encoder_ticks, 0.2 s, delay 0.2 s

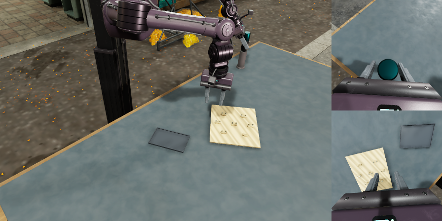R joints 116 54 -124 94 -75 14 38, 504 -331 156, 0 0 -100, -100 0 0, 44. L joints 103 54 -115 107 -52 -25 -40, 590 243 145, 57 2 -82, 4 -100 0, 64. Torso joints 690. Base. Camera 572 -1156 772, -24 73 -64, 95 30 -1
3364,2659,632,3120,1191,2205,2479,44,3217,2665,740,3266,1457,1761,1587,64,690,0,0,2048

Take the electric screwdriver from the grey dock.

3364,2659,632,3119,1191,2205,2479,44,3218,2663,741,3266,1454,1763,1589,24,690,0,0,2048
